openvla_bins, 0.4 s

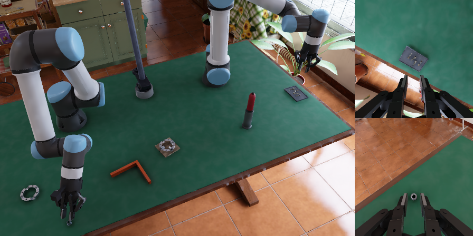R -414 360 1091, -15 98 14, -95 -18 24, 26. L 652 -262 1484, 4 71 71, -80 -40 45, 26. Camera 1825, -4 -71 -71

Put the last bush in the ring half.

130 140 141 129 134 134 78 128 128 128 128 128 128 77
